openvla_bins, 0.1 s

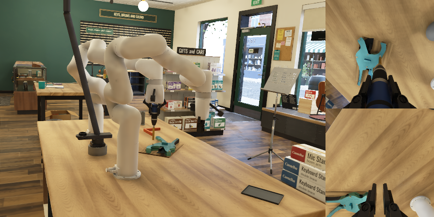R 187 94 1471, -5 98 17, -34 14 -93, 14. L -46 14 1680, -4 99 16, -99 -6 9, 35. Camera 1293, 6 -98 -17

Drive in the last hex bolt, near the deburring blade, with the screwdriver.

128 128 128 128 128 128 39 128 130 128 128 128 128 58
